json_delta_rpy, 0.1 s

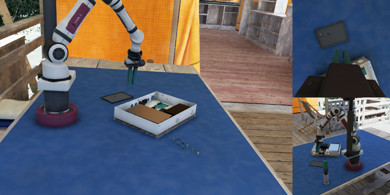R 310 239 101, -6 22 -97, 94 34 2, 11. Camera 283 -1167 557, 7 93 -35, 100 -5 8

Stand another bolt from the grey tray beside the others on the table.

{"arm": {"position": {"x": -7.8, "y": 5.5, "z": -3.4}, "rotation": {"roll": -0.9, "pitch": -0.9, "yaw": 5.9}}}
